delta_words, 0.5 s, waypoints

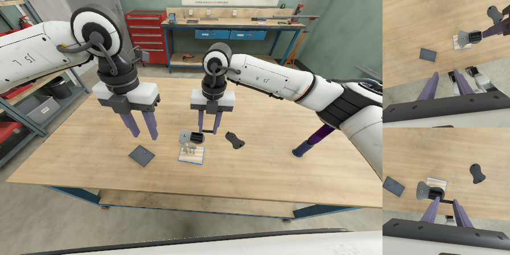R 65 382 322, 1 100 -1, 99 -1 -10, 43. L -143 310 246, 0 100 0, 98 0 -18, 50. Base. Head -4 49. Camera 591, 0 75 66, 100 0 0

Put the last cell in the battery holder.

R left 40 down 18 away 19 tipaway 1 cw 4 close 4 L right 0 tipaway 0 B500500500
